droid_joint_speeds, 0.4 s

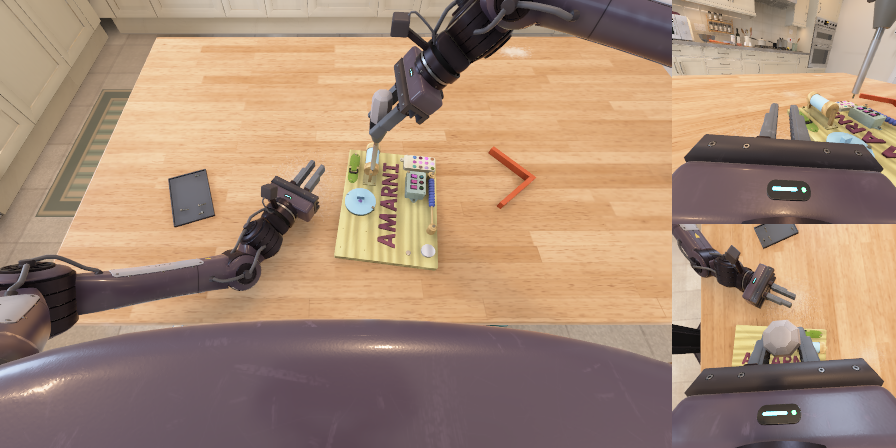R joints 102 43 -103 92 -55 30 59, 543 -75 236, 0 58 -82, 100 0 0, 34. L joints 35 39 -92 89 48 -3 -130, 560 46 79, 86 -50 0, -50 -86 0, 16. Torso joints 707. Base. Head 0 62. Camera 120 0 639, 47 0 -89, 0 -100 0

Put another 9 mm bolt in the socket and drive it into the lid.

[0.06, 0.46, -0.15, 0.07, -0.11, 0.16, -0.44, 1.00, -0.01, -0.02, 0.00, -0.04, 0.01, 0.02, 0.01, 0.86, 0.010, 0.000, 0.000, 0.000, 0.00, 0.00]
